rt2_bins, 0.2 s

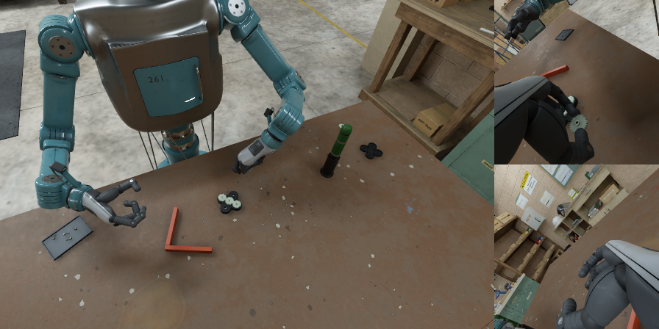R 504 -171 192, 0 100 0, 99 0 -17, 25, tips 17 19 107, 16 75 107, 6 44 74. L 450 135 69, -8 2 -100, -11 99 3, 12, tips 17 -28 107, 18 -66 107, 6 -44 64. Base. Camera 893 -102 744, -54 28 -79, 43 90 3

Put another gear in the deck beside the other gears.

0 128 128 128 128 128 128 189 128 128 128 128 128 128 128 128 128 134 116 128 129 130 100 255 128 128 128 128 128 128 128 128 128 128 128 128
